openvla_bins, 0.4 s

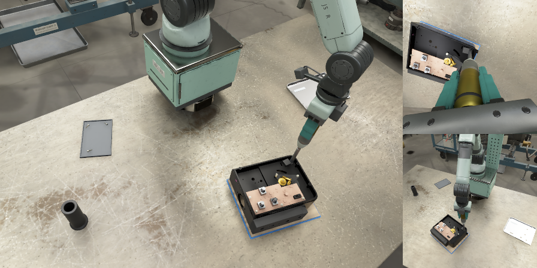R 287 -13 793, -7 61 79, 64 -58 50, 33. Camera 829, 8 -60 -80

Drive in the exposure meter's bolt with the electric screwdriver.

128 130 131 128 128 128 63
